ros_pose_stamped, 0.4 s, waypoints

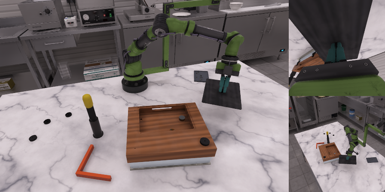R 372 358 137, 22 -16 -96, 57 82 -1, 7. Camera 941 -127 592, -80 16 -58, 23 97 -5
pose: {position: {x: 0.3724, y: 0.3575, z: 0.1372}, orientation: {x: 0.298, y: 0.945, z: -0.045, w: 0.129}}
gripper: {position: 0.0068}

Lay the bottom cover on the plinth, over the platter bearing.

pose: {position: {x: 0.3951, y: 0.2587, z: 0.1454}, orientation: {x: 0.441, y: 0.886, z: -0.071, w: 0.124}}
gripper: {position: 0.0000}
